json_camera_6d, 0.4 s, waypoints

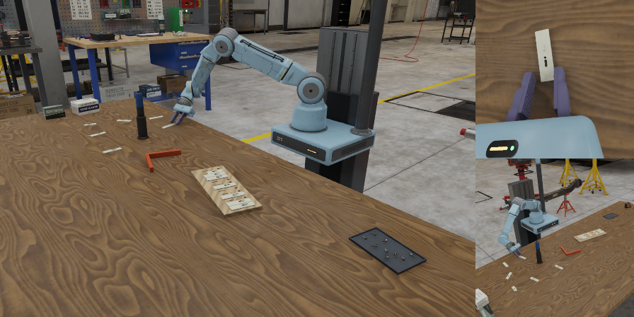R -305 -176 1740, -47 83 -30, -80 -25 55, 28. Base. Camera 551, 0 -92 -40
{"arm": {"position": [-0.305, -0.176, 1.740], "rotation": [-0.380, -0.503, -0.777, -0.796, -0.251, 0.551], "gripper": 0.028}, "base": [0.000, 0.000, 0.000]}

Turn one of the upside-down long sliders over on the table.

{"arm": {"position": [-0.305, -0.177, 1.740], "rotation": [-0.380, -0.502, -0.777, -0.796, -0.251, 0.551], "gripper": 0.015}, "base": [0.000, 0.000, 0.000]}
